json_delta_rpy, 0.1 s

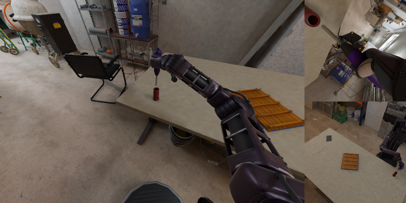R 699 -99 255, 93 -31 -22, 27 94 -19, 0, tips 13 40 100, 18 47 102, 4 31 99, -10 43 102, -22 40 90. Base. Head -5 45. Camera 133 -9 515, 70 -6 -71, -9 -100 0

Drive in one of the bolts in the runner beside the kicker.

{}
